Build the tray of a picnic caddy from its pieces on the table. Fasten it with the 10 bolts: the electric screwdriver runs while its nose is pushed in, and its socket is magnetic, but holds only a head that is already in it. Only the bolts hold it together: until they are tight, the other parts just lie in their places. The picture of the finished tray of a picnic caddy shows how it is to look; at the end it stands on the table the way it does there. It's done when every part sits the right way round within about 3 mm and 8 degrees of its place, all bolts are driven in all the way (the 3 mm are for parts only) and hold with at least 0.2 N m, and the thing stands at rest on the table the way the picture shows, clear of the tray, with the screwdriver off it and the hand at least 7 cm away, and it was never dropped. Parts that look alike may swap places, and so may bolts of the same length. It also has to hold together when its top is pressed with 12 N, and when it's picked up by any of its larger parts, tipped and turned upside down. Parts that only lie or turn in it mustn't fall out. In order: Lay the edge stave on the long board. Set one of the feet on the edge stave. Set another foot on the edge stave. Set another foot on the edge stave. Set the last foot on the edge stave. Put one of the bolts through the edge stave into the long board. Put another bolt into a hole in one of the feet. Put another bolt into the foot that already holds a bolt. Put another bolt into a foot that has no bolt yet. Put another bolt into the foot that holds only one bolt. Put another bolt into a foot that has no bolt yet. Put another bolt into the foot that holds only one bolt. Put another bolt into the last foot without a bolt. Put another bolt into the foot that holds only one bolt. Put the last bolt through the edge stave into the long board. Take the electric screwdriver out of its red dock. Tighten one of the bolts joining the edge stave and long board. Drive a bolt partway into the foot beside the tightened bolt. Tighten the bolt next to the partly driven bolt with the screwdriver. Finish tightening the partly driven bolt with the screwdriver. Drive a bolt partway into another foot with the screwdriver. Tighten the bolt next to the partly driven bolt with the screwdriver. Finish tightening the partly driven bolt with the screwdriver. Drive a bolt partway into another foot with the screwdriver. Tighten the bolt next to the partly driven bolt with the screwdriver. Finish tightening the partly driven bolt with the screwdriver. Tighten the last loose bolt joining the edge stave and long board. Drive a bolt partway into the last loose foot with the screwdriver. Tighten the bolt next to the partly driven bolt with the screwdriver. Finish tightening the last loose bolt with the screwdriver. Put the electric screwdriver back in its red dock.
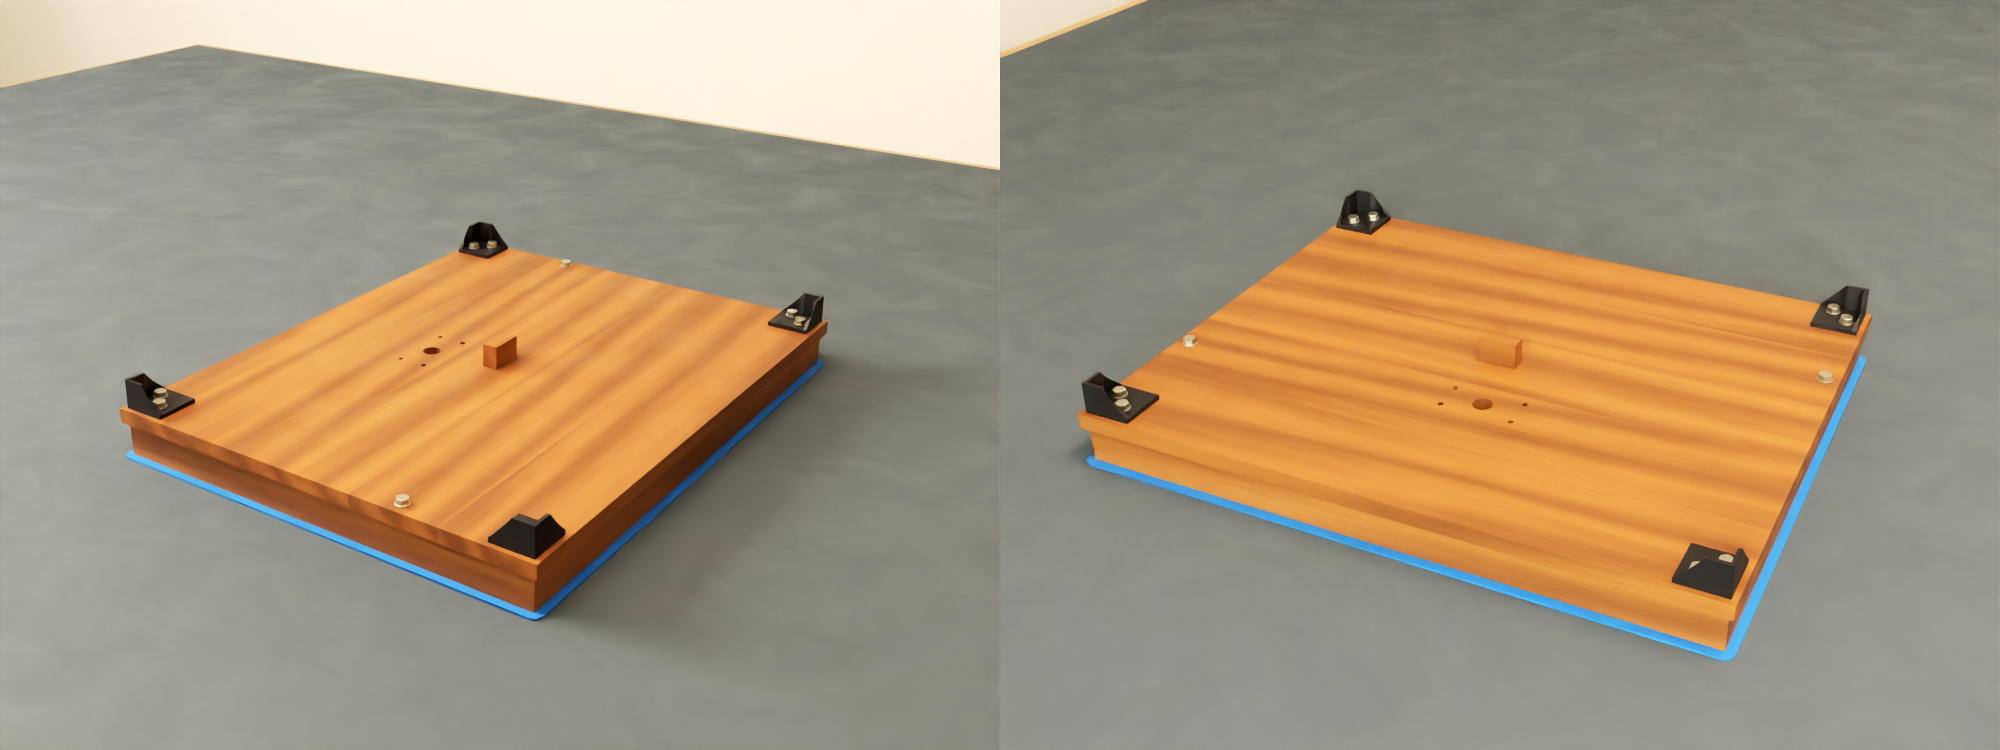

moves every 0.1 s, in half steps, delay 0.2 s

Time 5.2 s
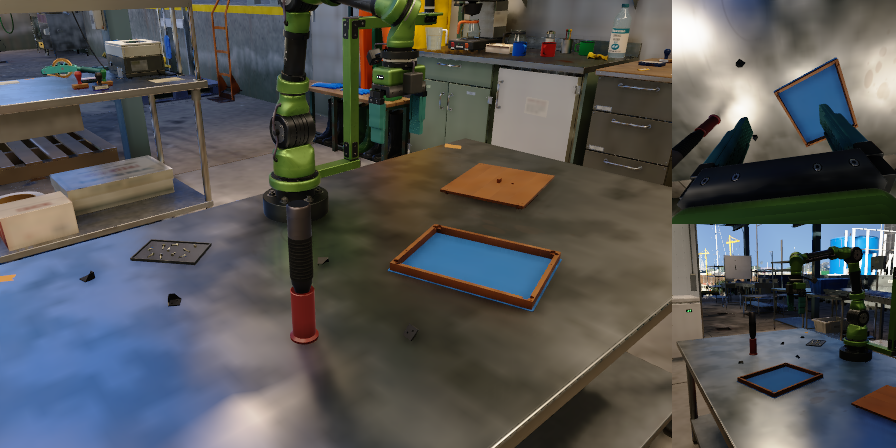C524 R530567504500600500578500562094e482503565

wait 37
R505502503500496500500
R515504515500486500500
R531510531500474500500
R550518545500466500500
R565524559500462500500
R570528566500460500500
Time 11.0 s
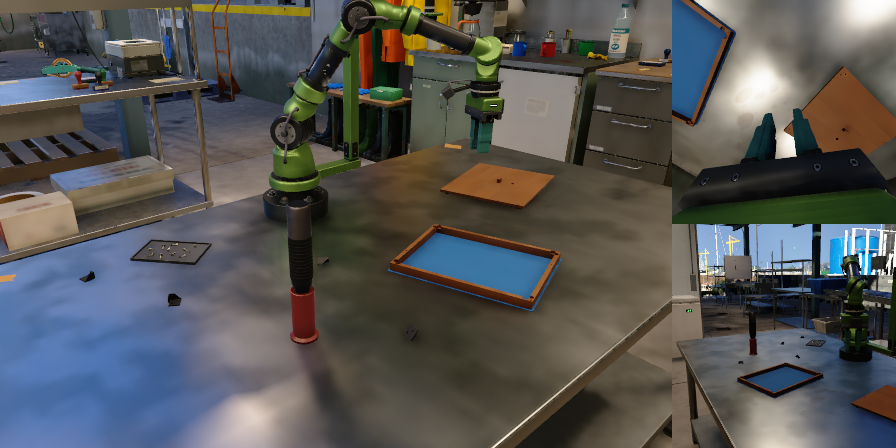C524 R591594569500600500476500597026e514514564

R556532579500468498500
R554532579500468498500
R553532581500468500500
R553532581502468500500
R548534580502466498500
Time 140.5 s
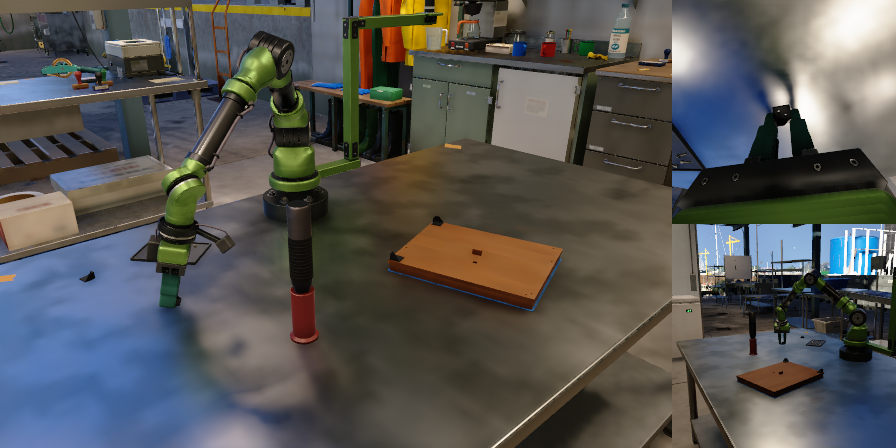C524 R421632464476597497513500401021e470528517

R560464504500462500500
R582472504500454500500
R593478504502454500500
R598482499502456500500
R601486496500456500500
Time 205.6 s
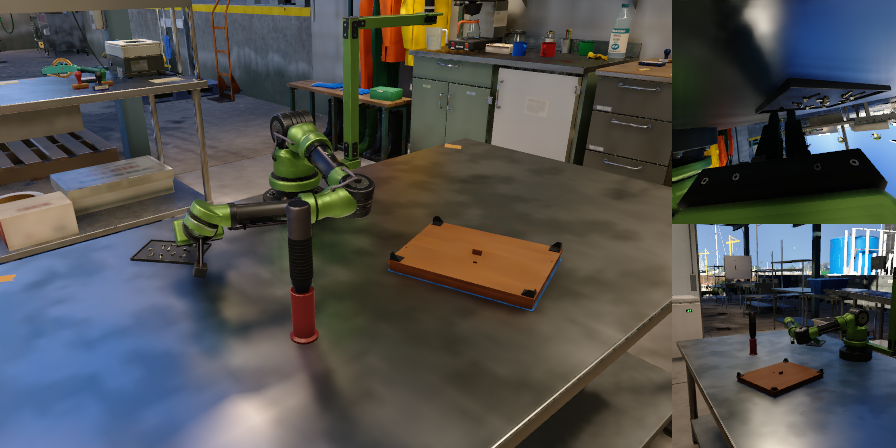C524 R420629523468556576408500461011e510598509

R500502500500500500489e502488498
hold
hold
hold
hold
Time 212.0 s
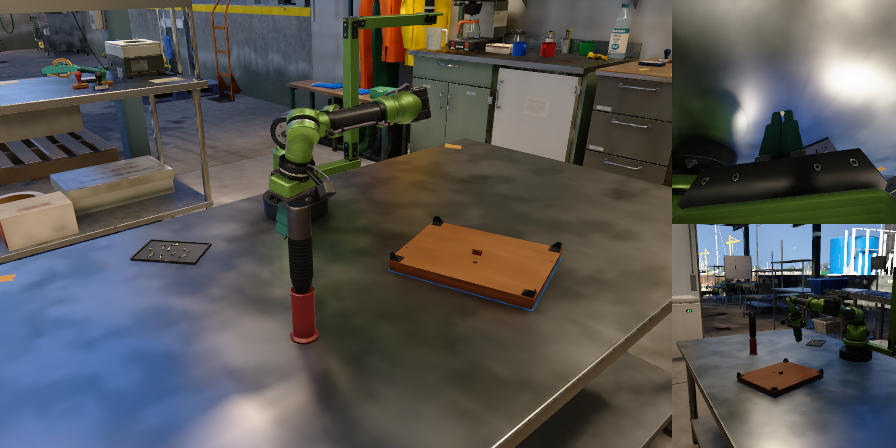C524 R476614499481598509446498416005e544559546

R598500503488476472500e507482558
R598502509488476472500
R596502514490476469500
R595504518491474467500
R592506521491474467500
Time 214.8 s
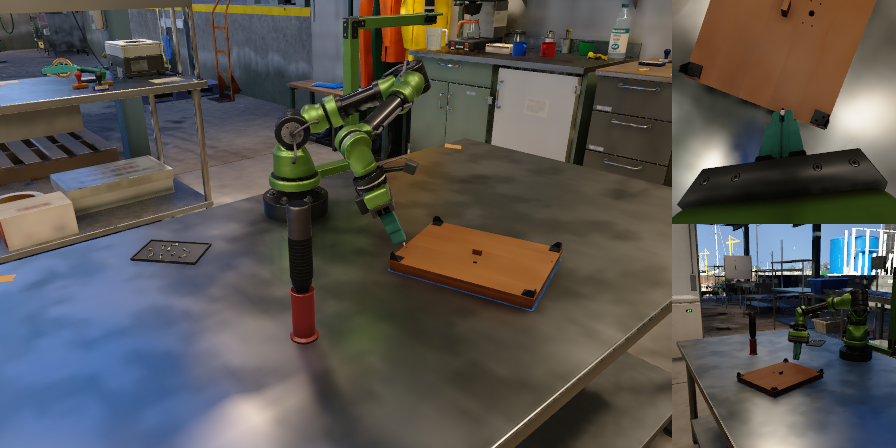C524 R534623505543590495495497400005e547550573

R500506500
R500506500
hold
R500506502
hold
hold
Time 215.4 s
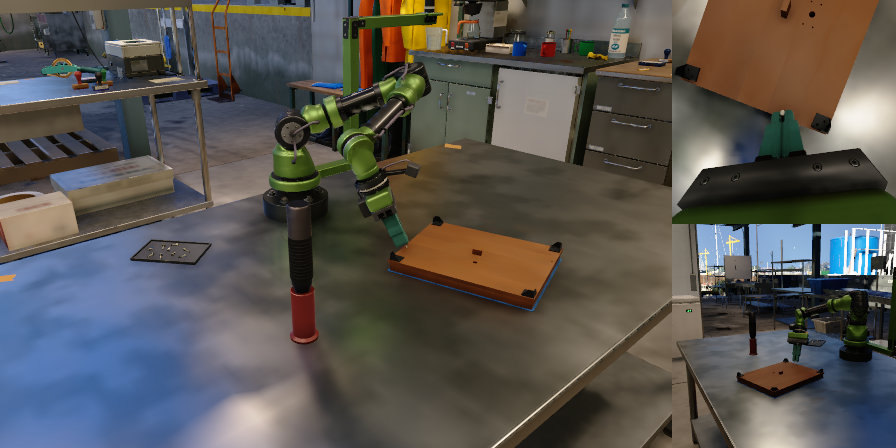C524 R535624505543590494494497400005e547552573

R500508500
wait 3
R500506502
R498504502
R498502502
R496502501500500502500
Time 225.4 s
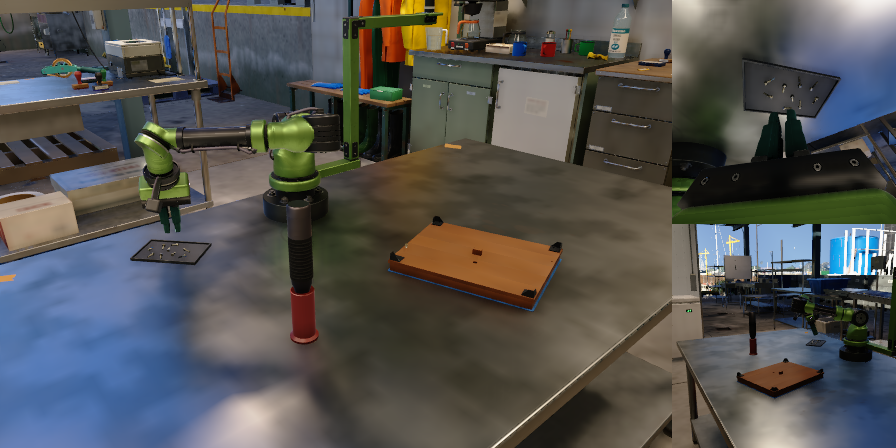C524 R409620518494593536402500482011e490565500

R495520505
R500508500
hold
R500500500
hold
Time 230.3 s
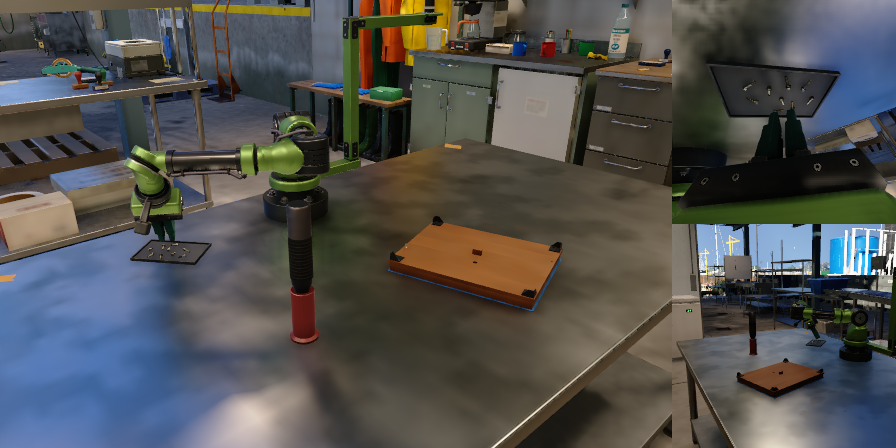C524 R407625519492586550401499486011e488575499

R499508496546498505500
R500512498534498506500
R500516498517498503500
R500512500
R500508500502500500500
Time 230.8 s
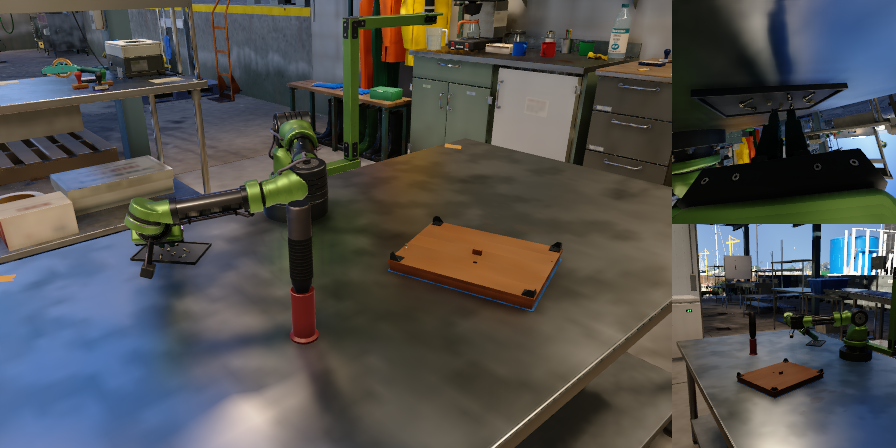C524 R406628518486557581401500484011e487588499

R500506500
R500504500500500500489
hold
hold
hold
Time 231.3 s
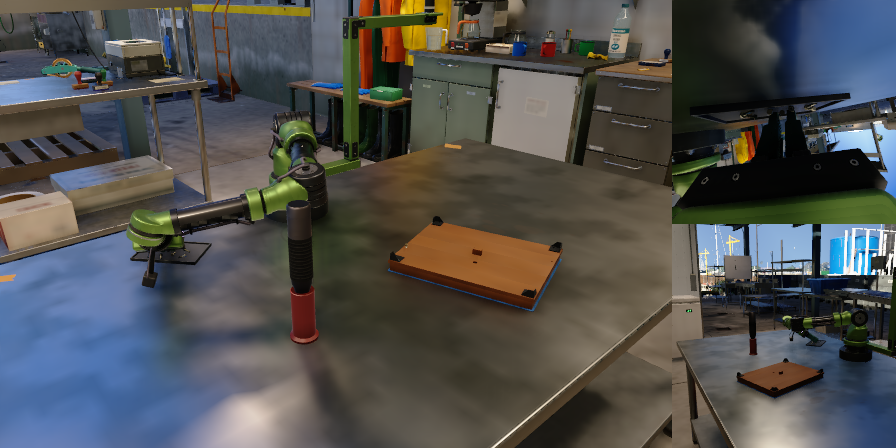C524 R406630518486556582401500483011e486589499

hold
hold
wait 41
R502492500500498498500
R504470497499496494500e504482499
R518456490499492484500
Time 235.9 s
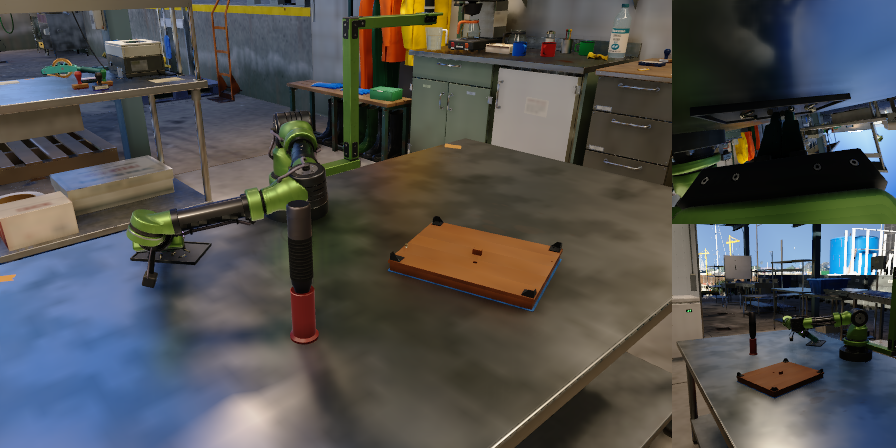C524 R406629518486556582401500483006e487589499

R545458481498484468500
R566468475495476456500
R580474470493474454500
R588480470493476456500
R591484474494476458500
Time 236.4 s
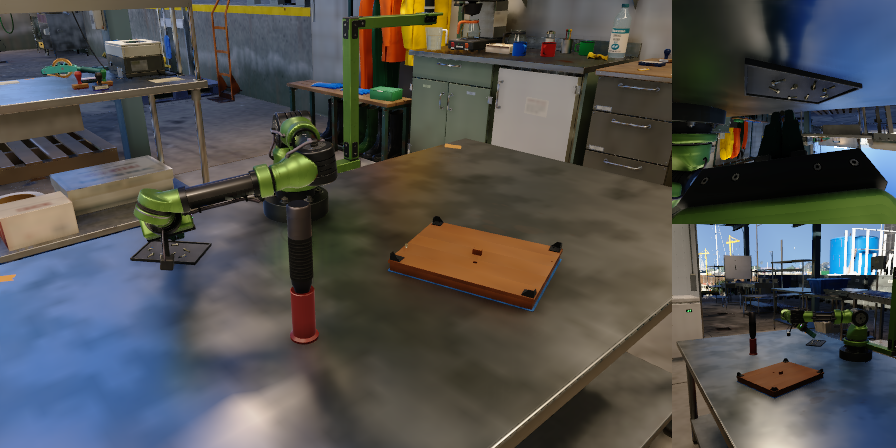C524 R418620514490562578409525468006e495571501

R595488477492476461500
R598490479493476463500e548446535
R599490483493476465500
R599492487493478467500
R600492489491476467500
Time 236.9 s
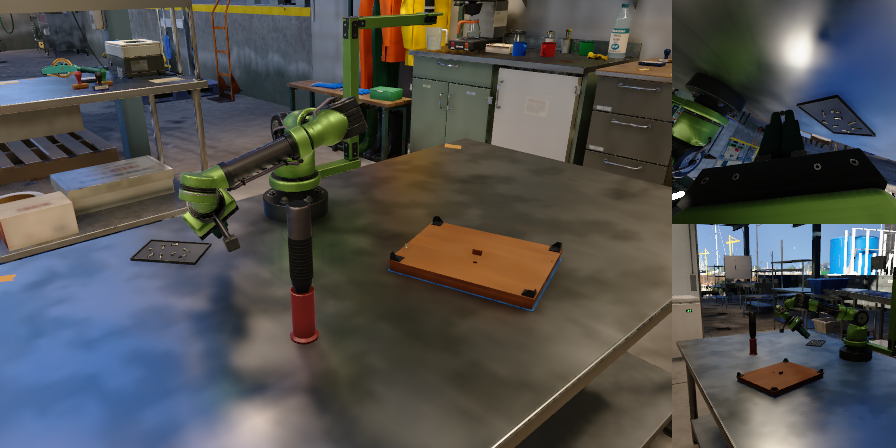C524 R441616507496569572431550448006e506557508

R602492492491476467500
R605494496492476469500
R604496502490476469500
R603496504490476469500e533466553
R601496507490476469500
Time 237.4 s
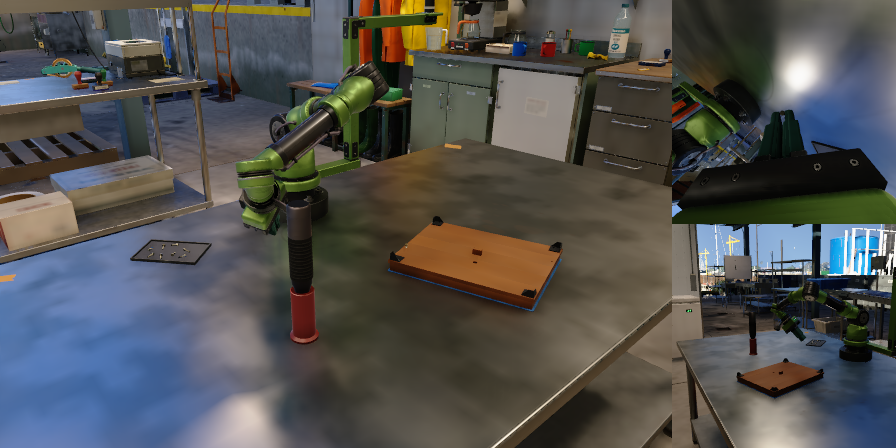C524 R472614505502575566467562429006e518541524

R602498510490476471500
R603498514488474472500
R602496519488472472500
R600496523488472472500e519478557
R601498525488472470500
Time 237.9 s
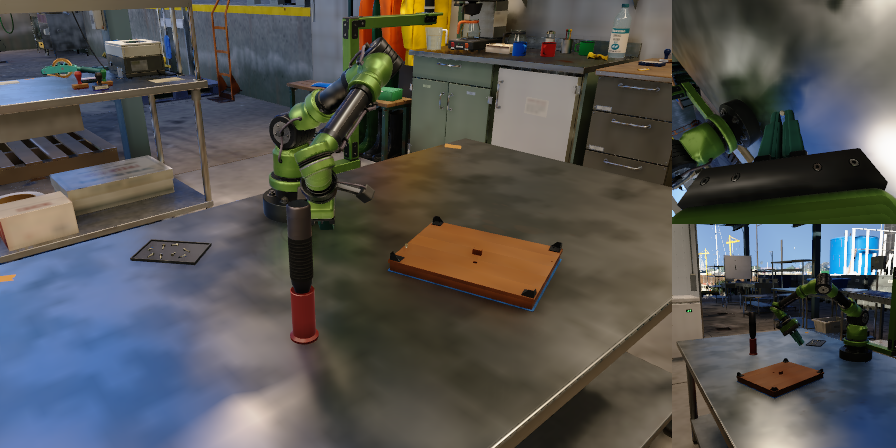C524 R501613508508581559504558419006e525533539

R600498529486472470500
R596500534484472472500
R593502537484470472500
R591504539484466471500e509488557
R588506542482466471500
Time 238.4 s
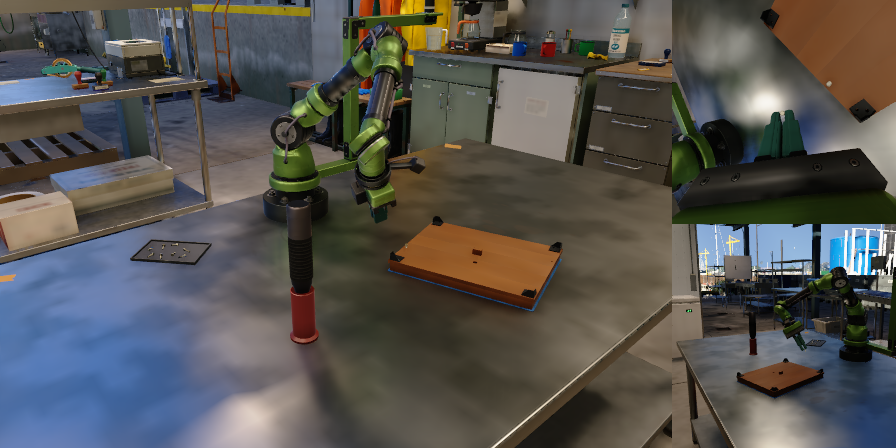C524 R528613516515585551541541419006e529527556

R580510541480466471500
R567514540480466473500
R549522531483470477500
R530530519489480484500
R514530509494490491500e514514507
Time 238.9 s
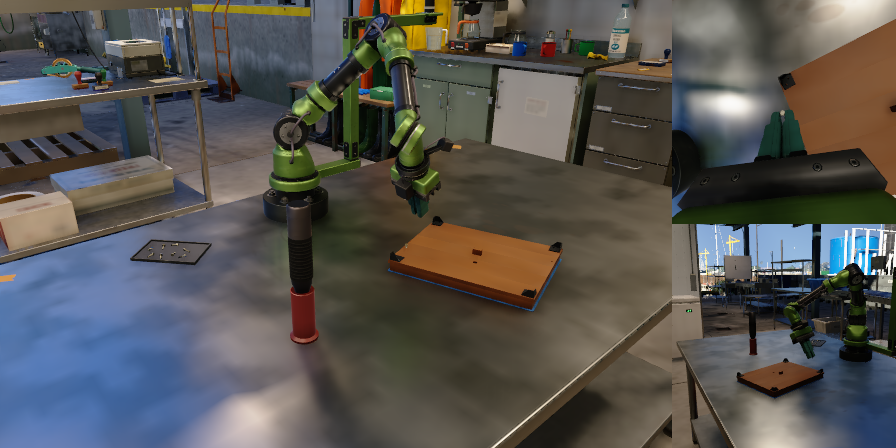C524 R549616526522588543571516431006e530525568

R505516503497496496500
R500506500
hold
hold
hold
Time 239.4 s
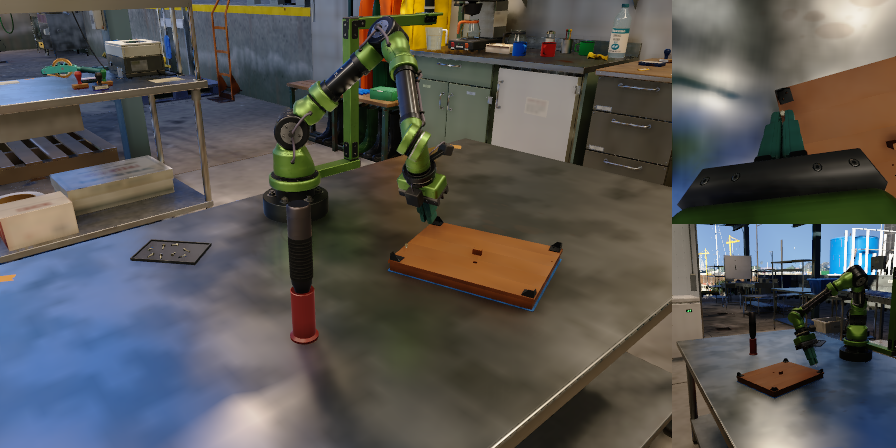C524 R553621529525588540579506439006e532527570

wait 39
R505502505
R516506517
R519510523498500498500e496494513
R514510518
R508508509e496496499
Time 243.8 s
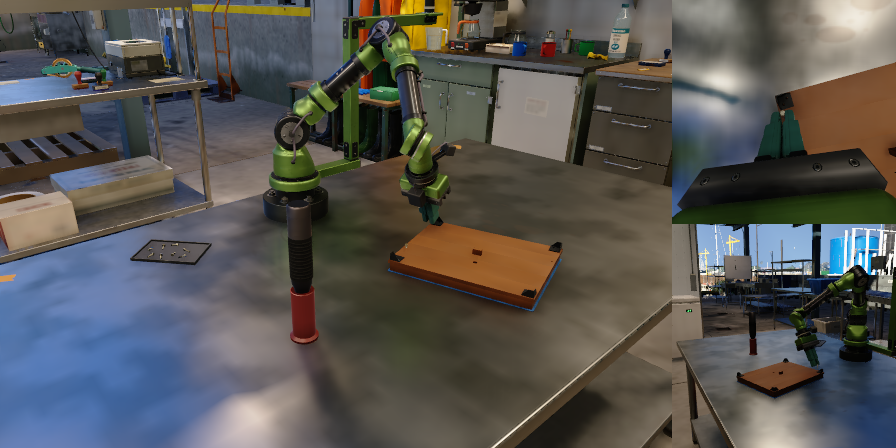C524 R556622532525588539579505439006e532527572

R502508502
R500506500
R500506500
R500504500
R500502500
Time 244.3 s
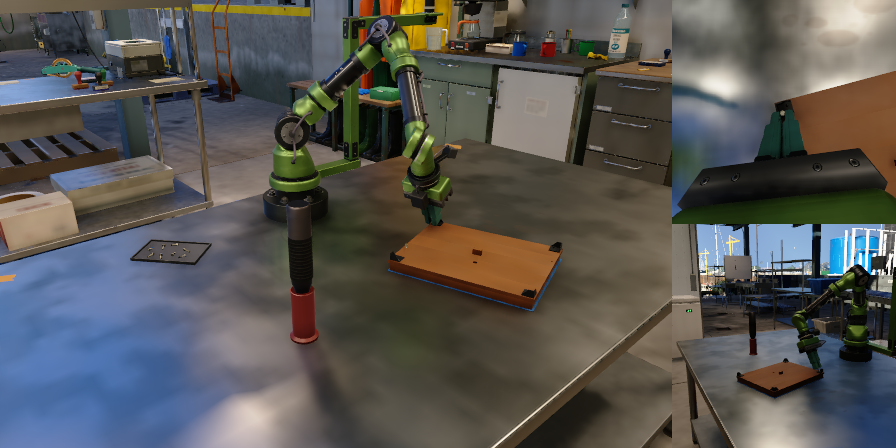C524 R557624533526588539579505438006e531527571

R500502500
hold
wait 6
R498500500500500500514
R498500502500500500505
hold
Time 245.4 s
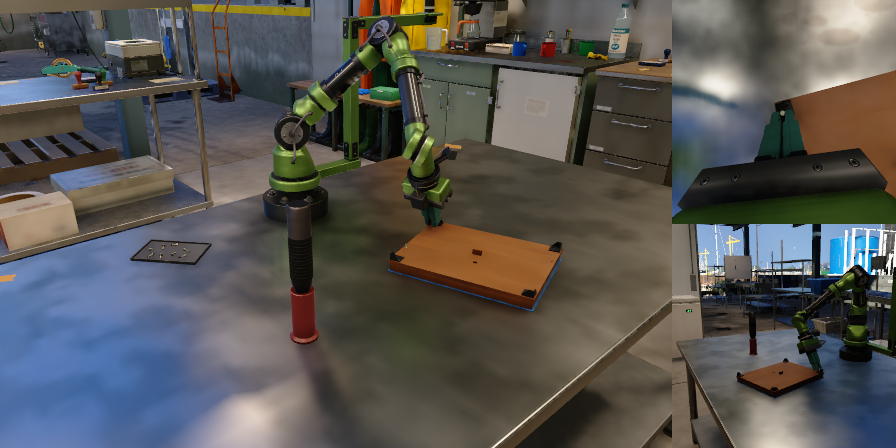C524 R557625533526588539579505438006e532527571

hold
hold
hold
hold
hold
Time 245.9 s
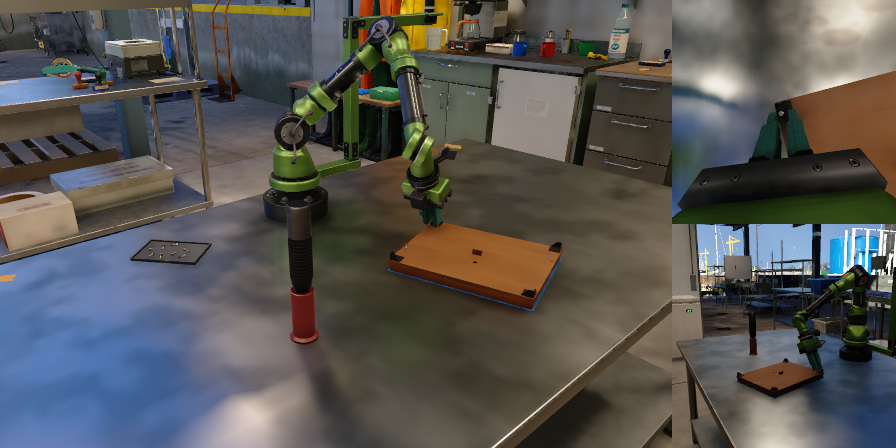C524 R556625533526588539579504438011e532527571

hold
hold
hold
hold
hold
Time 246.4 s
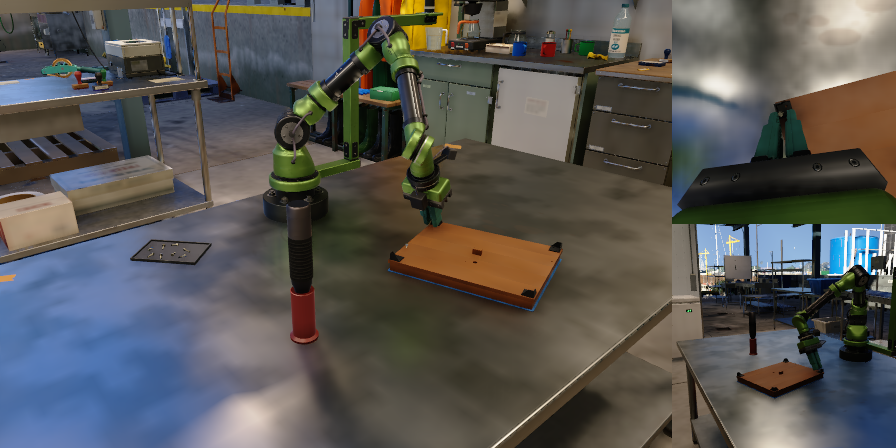C524 R556625533526588539579505438011e532527571

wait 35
R500498498
R497482496500504502500
R492466491503510506500
R475466474507524513500
R455474456510538520500
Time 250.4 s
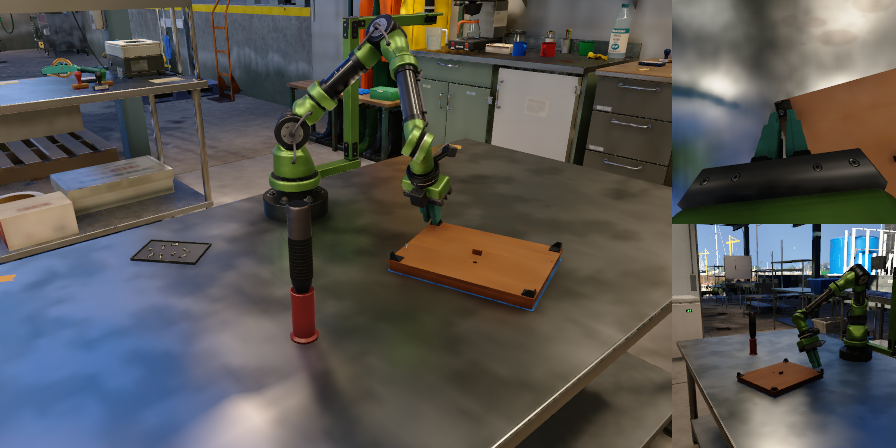C524 R556621532525589539576506436011e530525572

R438484445512542522500
R429490441512542522500
R426492443511540522500e506514456
R424494446510538520500
R419498449508538521500
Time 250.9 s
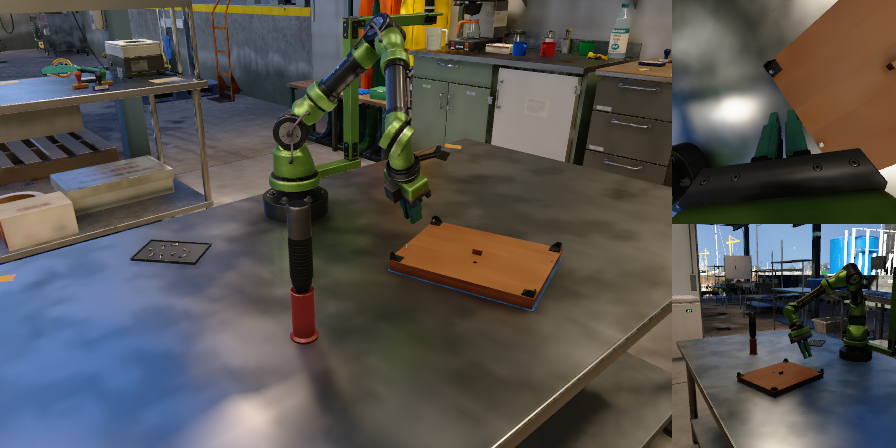C524 R539616518522589539544527414011e529526562

R415498452508538521500
R412498456508536521500
R410498459508536519500e494520448
R407498463508536519500
R406500470508534519500
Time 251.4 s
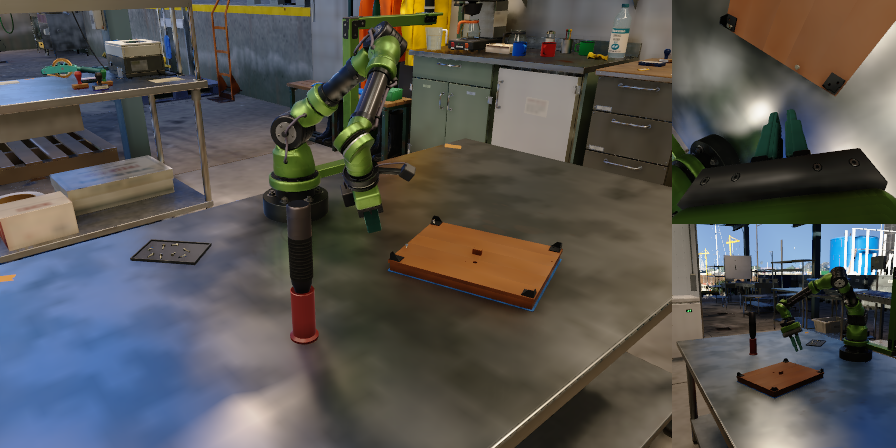C524 R517616506520590539509538408011e528529551

R405502474506534519500
R404502476506536521500
R403500482506536521500
R402500487506534519500e478524449
R402500491506534519500
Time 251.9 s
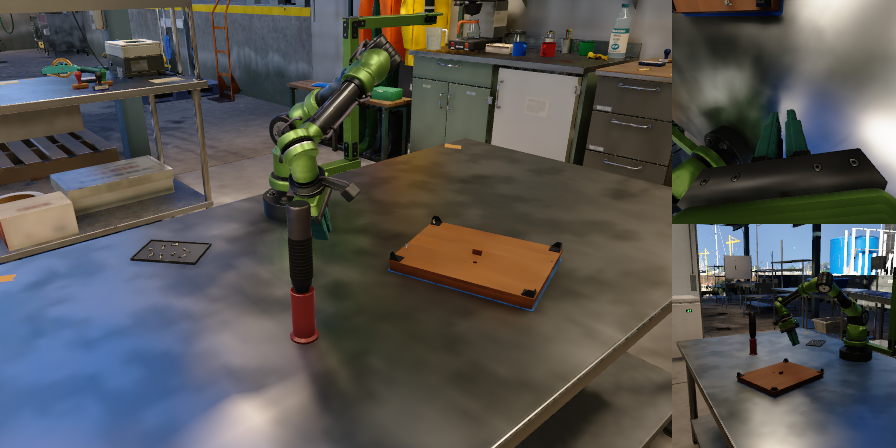C524 R491615498517591539469542415011e524534536

R401500495506536519500
R402500501506536519500
R403502505504534520500
R402504511504536520500
R403504515504536520500
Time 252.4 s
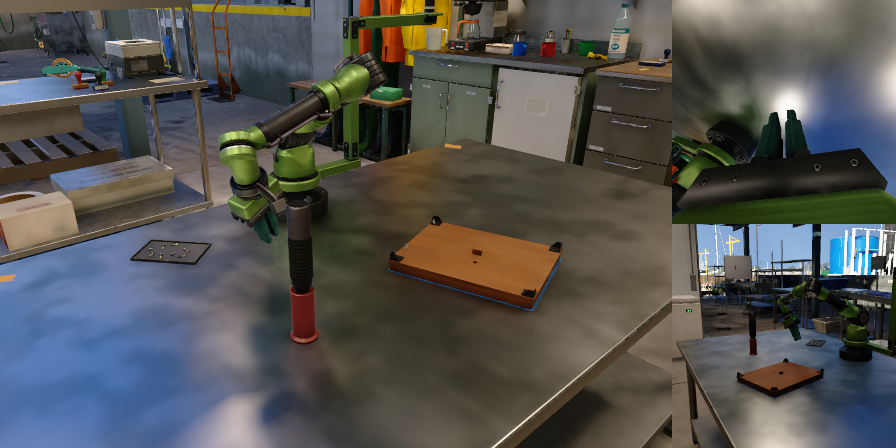C524 R463615497514591539436538434011e515540522

R403504517506536521500e459538457
R406504521506538521500
R407504526504540522500
R410504530502540522500
R415508535502540522500
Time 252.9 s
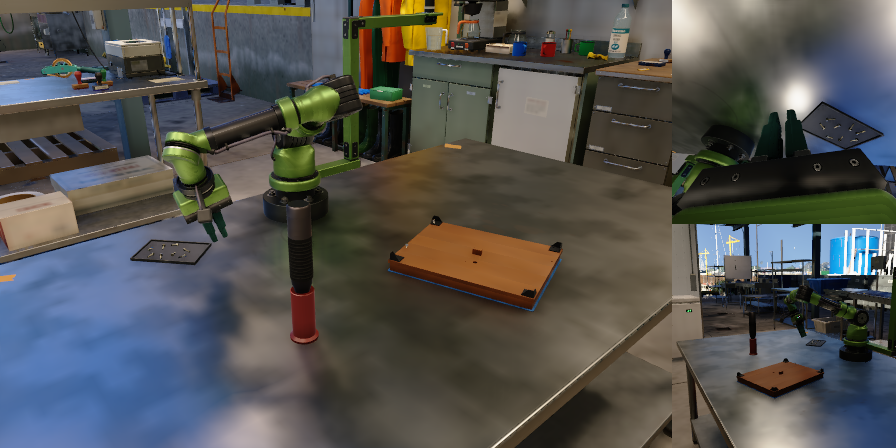C524 R437616502511591539410526464011e503549510

R418510539505542524500
R428514537505540524500e456550474
R441518532502536522500
R463524521501528516500
R482530512502518510500
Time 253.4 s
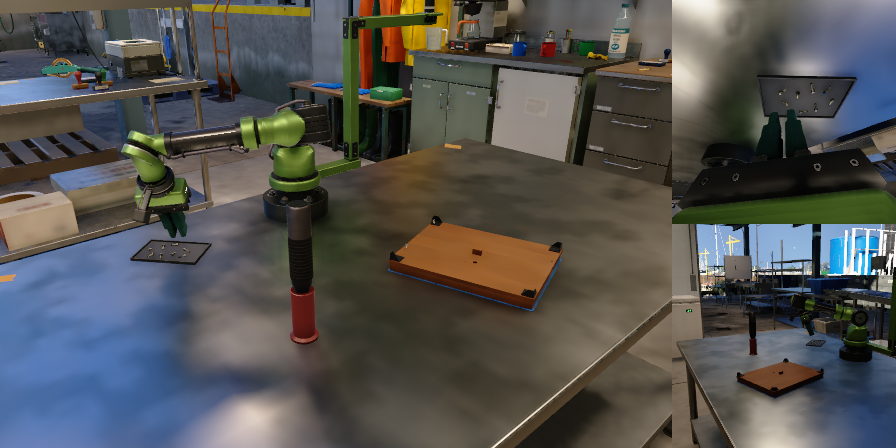C524 R413620513506592539400504505011e487562500

R493524505
R498512500
hold
R500502500
hold
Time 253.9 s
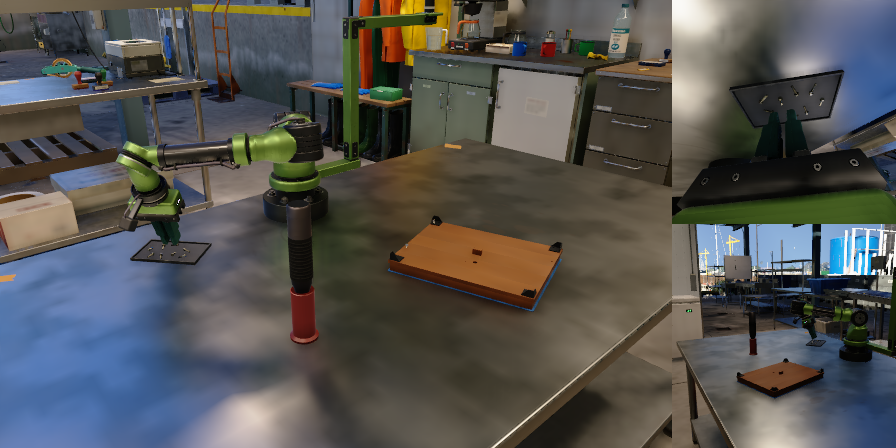C524 R410625514505592539401500513011e485567499

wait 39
R500500500502502500500
R500502498520502498500
R502504498538500495500
R500506498546500493500
R499506496547500493500
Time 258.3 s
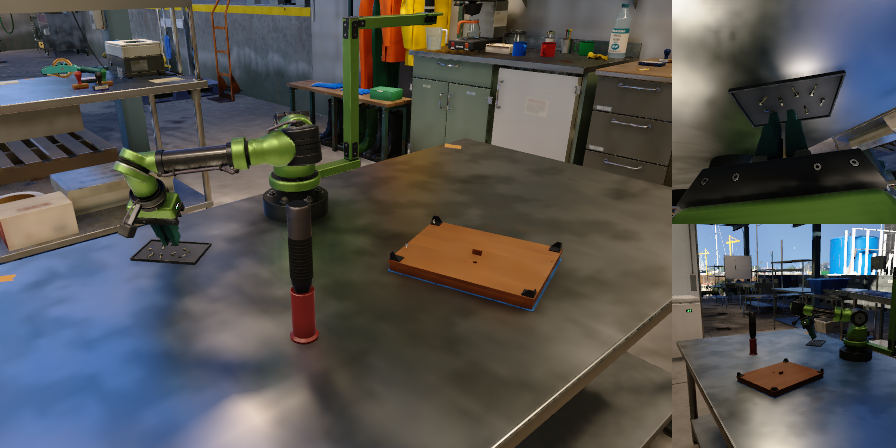C524 R411625514507587549401500514011e484569499

R501508496546500493500
R501510496542502494500
R500512498530500496500
R500514498514500499500
R500512500504500499500
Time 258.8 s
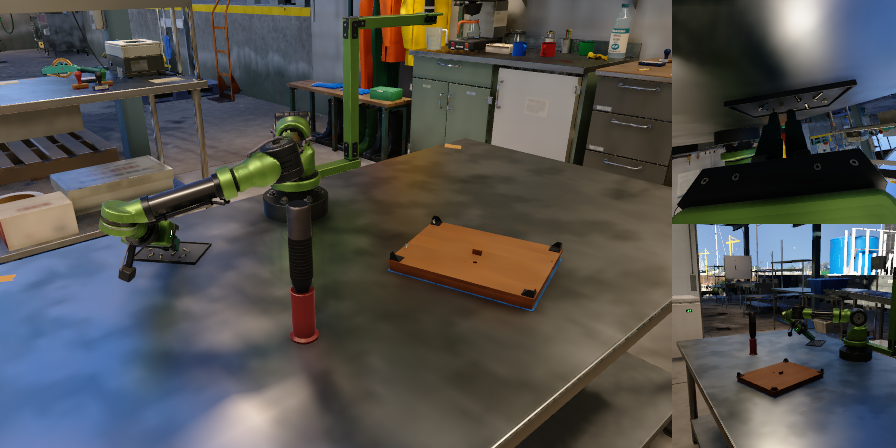C524 R411628513512558581401500514011e473577498

R500508500
R500504500500500500500
R500504500500500500489
hold
hold
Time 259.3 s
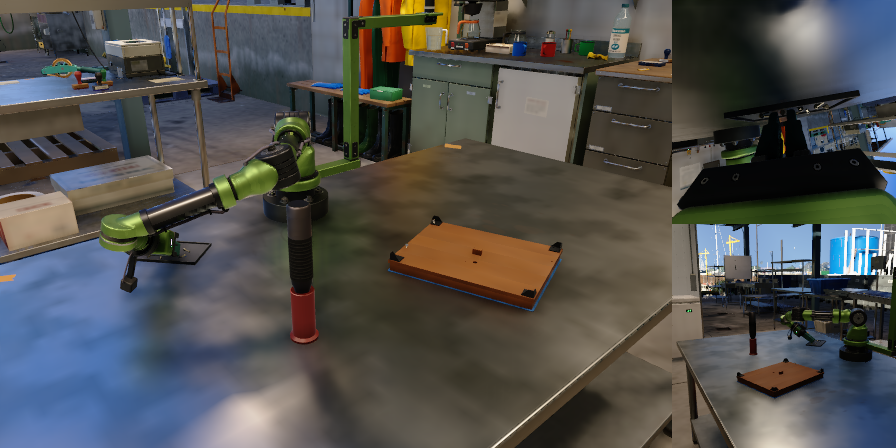C524 R411630513512556582401500514011e472579498

hold
hold
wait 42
R502484500499498496500
R504464499496494493500
R519460492492482479500
